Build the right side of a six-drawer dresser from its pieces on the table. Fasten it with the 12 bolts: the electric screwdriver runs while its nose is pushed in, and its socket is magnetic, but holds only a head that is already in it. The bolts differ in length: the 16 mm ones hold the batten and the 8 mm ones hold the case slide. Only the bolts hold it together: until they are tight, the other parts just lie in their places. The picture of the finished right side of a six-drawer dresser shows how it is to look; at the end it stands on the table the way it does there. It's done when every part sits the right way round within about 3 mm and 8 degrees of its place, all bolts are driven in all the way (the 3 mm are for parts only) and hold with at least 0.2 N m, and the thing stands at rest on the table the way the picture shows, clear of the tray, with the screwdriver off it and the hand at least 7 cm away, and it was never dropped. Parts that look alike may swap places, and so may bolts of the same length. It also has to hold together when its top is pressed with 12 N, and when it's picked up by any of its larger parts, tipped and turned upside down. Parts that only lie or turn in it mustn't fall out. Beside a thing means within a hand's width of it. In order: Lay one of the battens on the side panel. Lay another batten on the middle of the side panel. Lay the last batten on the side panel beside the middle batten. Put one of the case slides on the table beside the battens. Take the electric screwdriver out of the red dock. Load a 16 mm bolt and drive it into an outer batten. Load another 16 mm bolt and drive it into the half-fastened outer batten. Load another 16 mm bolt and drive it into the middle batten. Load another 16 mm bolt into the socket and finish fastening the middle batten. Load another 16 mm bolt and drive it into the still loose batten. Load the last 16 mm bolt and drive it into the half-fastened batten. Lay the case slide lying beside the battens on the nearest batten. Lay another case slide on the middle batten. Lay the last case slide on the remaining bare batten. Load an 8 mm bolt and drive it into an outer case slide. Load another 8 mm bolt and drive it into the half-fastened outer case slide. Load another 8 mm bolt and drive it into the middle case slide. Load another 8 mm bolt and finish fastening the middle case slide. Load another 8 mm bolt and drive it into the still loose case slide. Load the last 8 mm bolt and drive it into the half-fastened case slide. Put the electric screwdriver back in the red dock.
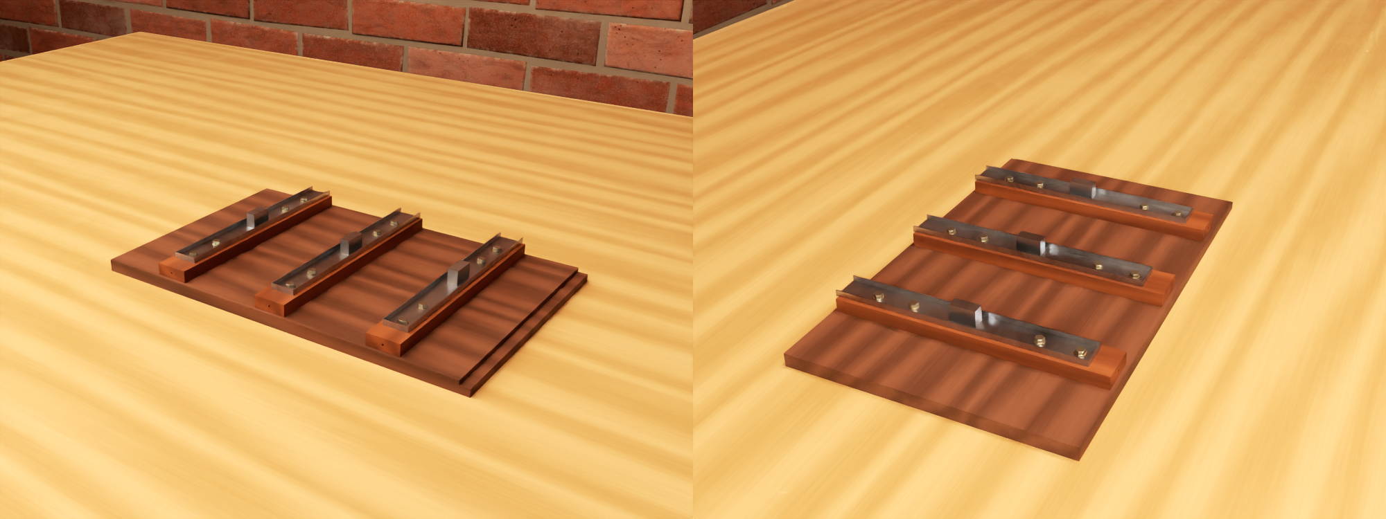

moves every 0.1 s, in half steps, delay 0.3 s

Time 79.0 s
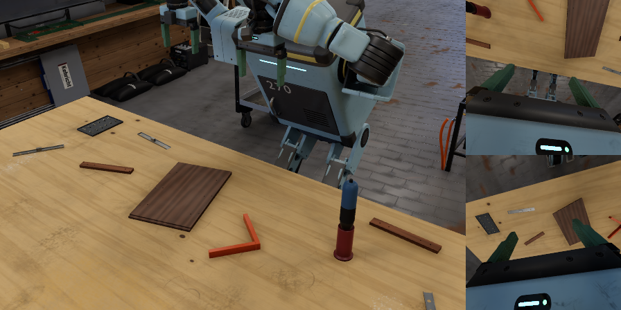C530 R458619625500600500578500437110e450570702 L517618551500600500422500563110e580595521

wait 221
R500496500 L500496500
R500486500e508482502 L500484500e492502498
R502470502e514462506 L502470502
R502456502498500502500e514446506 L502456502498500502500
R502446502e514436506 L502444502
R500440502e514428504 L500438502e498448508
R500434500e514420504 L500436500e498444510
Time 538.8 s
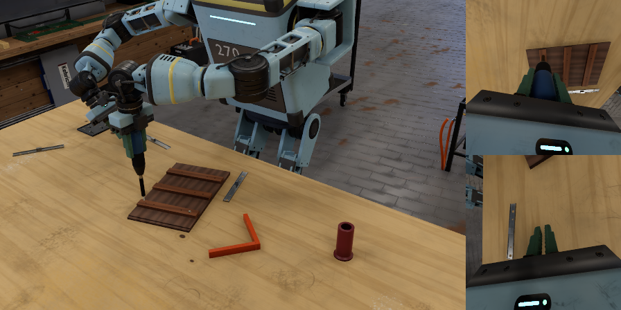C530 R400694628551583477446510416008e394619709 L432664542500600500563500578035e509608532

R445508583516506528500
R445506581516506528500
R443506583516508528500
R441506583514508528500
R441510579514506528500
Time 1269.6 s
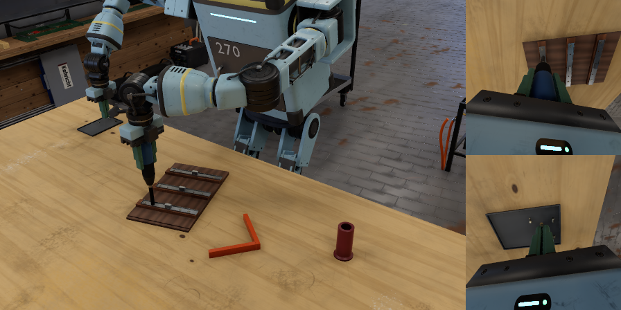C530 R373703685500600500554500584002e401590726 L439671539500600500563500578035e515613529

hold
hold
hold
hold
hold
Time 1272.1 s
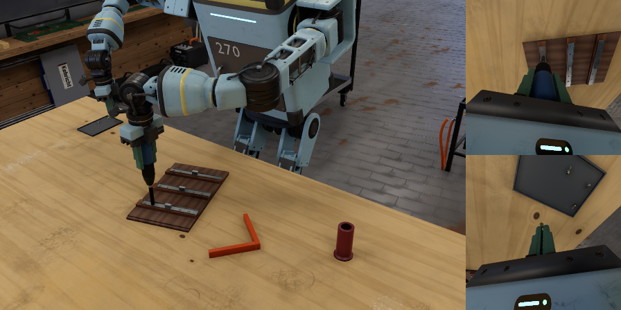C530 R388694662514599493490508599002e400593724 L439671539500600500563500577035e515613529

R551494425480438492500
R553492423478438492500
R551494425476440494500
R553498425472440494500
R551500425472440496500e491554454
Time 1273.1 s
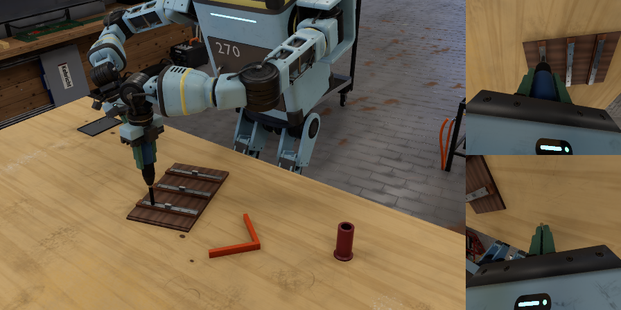C530 R416691620540590482412543519002e394623705 L439671539500600500563500578035e515613529

R551510421462444499500
R553510423462446499500
R553512425460448501500
R553514425458448501500
R553514423458450501500
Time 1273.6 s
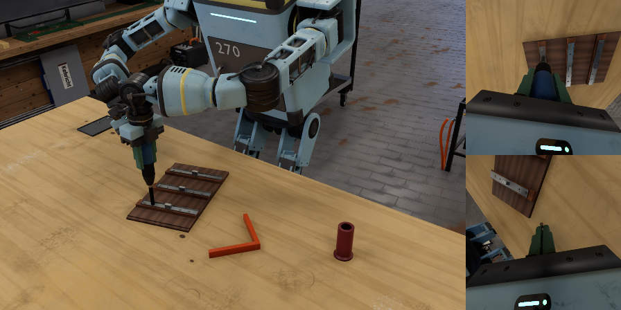C530 R431693598552582477418539457002e396638687 L439671539500600500563500577035e515613529

R553514423456452501500
R545518431460458503500
R535524443466466504500
R525528460476476502500
R514532478486486500500
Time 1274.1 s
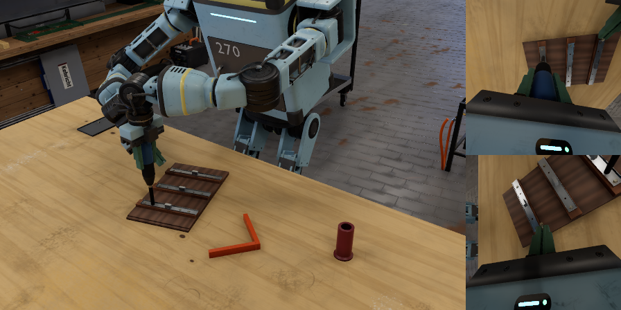C530 R444697577562574472448511415002e402649669 L439671539500600500563500577035e515613529

R506530492494494500500
R502524500
R500516500
R498510500 L500504500
R498510500500500502500 L500500500
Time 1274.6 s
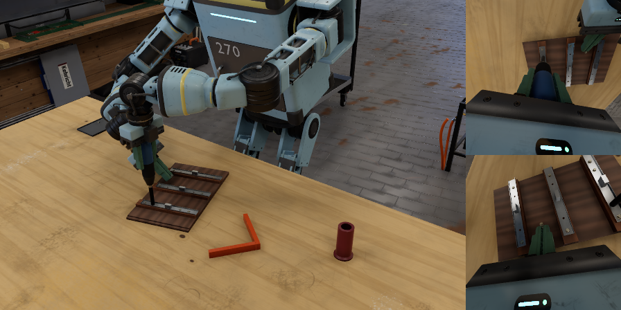C530 R448705571565571471460500409002e407653663 L439671539500600500563500577035e515613529

L500494500
L500490500
L498488500
L498484500
L498484500
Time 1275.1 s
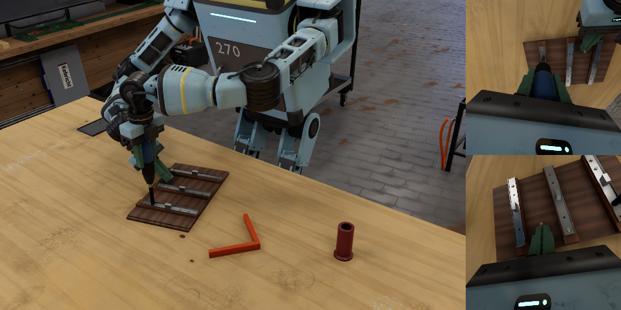C530 R448705571565570471460499408002e407653663 L439670539499600500563500577035e516613529

L500492500
hold
hold
hold
hold
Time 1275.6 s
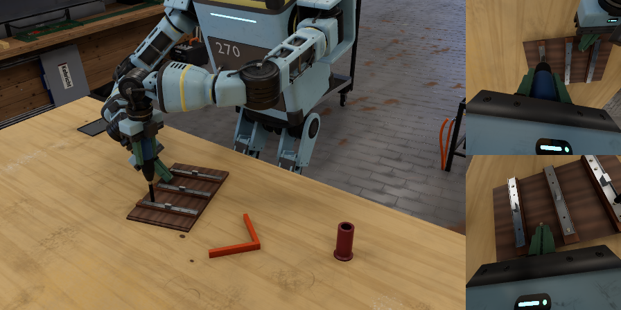C530 R448705571565570471460499408002e407653663 L439668539500600501563500577035e515611529

hold
hold
hold
hold
hold
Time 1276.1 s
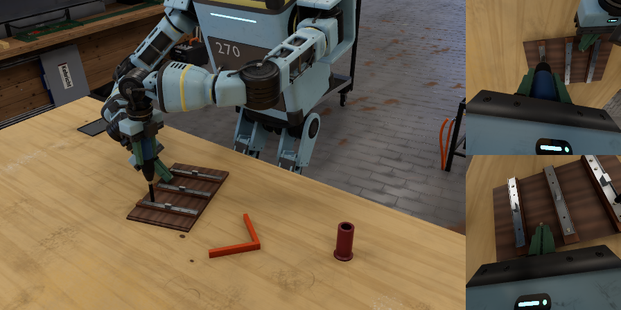C530 R448705571565570471460499408002e407653663 L439668539500600500563500577035e515611529

hold
hold
hold
hold
hold
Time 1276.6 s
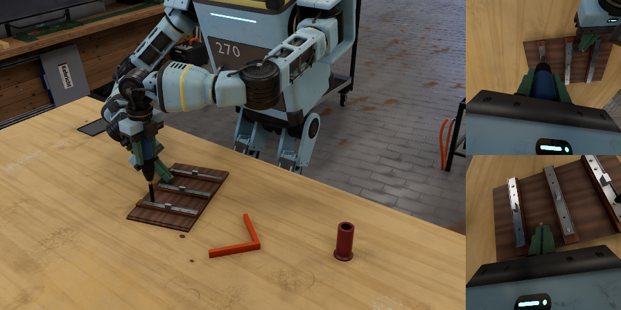C530 R448705571565570471460499408002e407653663 L439668539500600500563500577035e515611529

hold
hold
hold
hold
hold
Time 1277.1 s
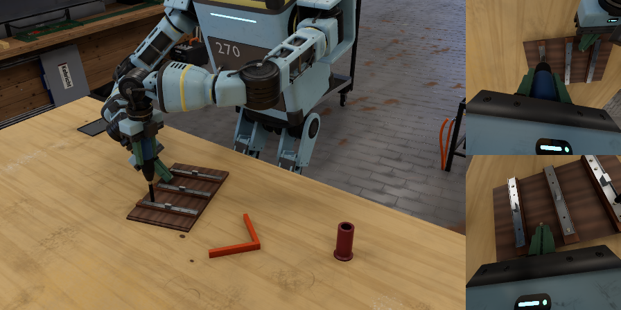C530 R448705571565570471460499408002e407653663 L439668539500600500563500577035e515611529

hold
hold
hold
hold
hold
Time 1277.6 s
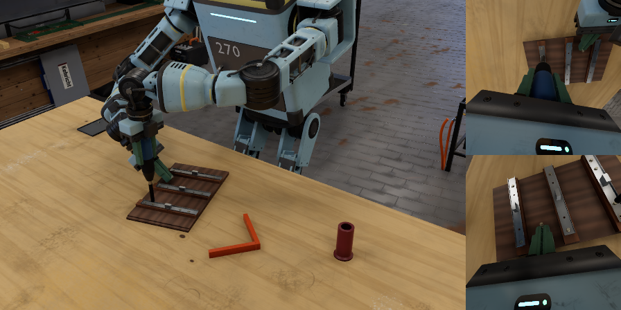C530 R448705571565570471460499408002e407653663 L439668539500600500563500577035e515611529

hold
hold
hold
hold
hold
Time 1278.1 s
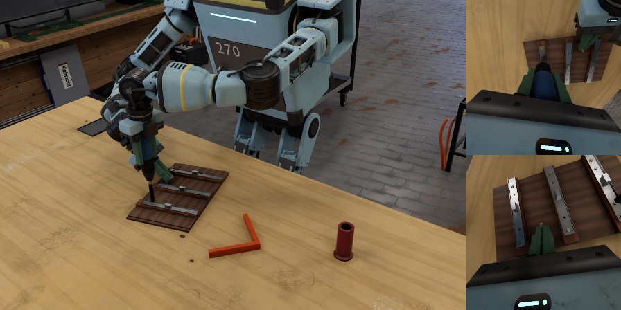C530 R448705571565570471460499408002e407653663 L439668539500600500563500577035e515611529

hold
hold
hold
hold
hold
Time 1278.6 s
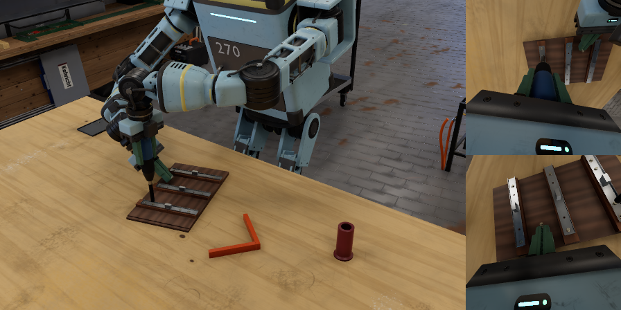C530 R448705571565570471460499408002e407653663 L439668539500600500563500577035e515611529

hold
hold
hold
hold
hold
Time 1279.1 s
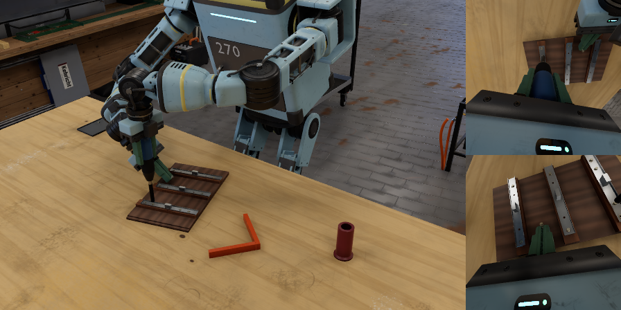C530 R448705571565570471460499408002e407653663 L439668539500600500563500577035e515611529

hold
R498504500 L498492498
R498496500 L500484498
R500482496498502496500 L502470506500506500500
R504468490496500490500 L508460516500512500500
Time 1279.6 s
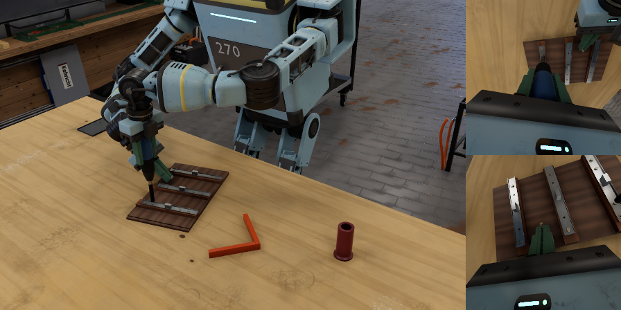C530 R448705571565570471460499408002e407653663 L439668539500600500563500577035e515611529

R506466486492500482500 L514450530500522500500
R506468482490500476500 L519444544500530500500
R506474480488500472500 L521442554500538500500
R506476476486500470500 L525448562500544498500
R506478476486500468500 L527456562500544498500e500476498
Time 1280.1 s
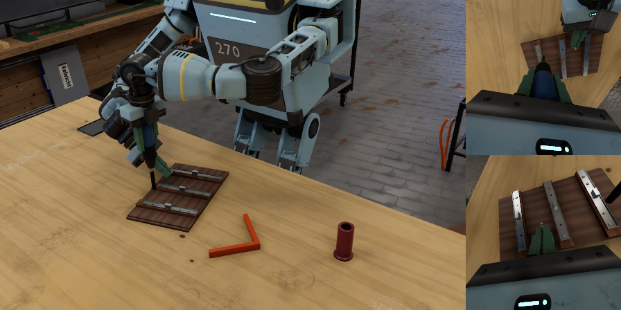C530 R449698568573561467459499409002e407654663 L442656545500600500575500567035e517607527

R506478476486500468500 L525462558500542500500
R506480480488500472500 L519472546500534500500
R504482482490500476500 L515482536500524498500
R502484486492500482500 L510492522500514498500
R502490490496500490500 L504502510
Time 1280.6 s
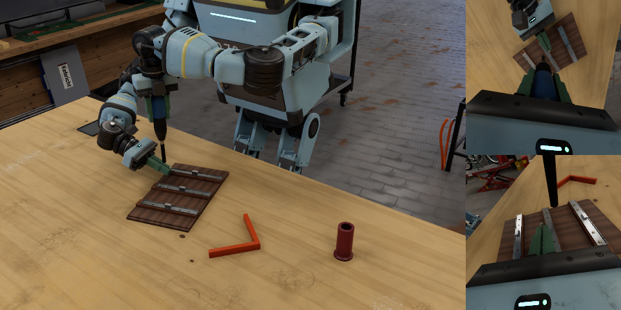C530 R450691562586533462460499409002e414658658 L448645560500600500594500534035e517601526

R502494494498500494500
R502494498 L500502502
hold
hold
hold
